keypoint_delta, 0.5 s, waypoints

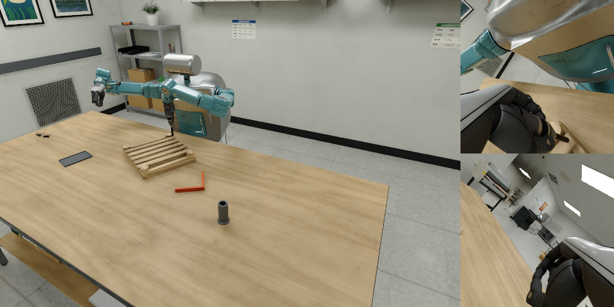R -709 499 1413, -1 90 -43, -1 -43 -90, 0, tips 17 41 107, 20 51 108, 7 45 63. L -348 598 1477, 3 99 -10, 47 -10 -87, 25, tips 18 -28 123, 24 -67 124, 6 -69 124. Base. Camera 761, -1 49 87, 100 2 0

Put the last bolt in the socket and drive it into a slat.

R500500500t501505498i501496498m500500501 L499505500493502513508499486t500470488i498515495m500514494 B500500500
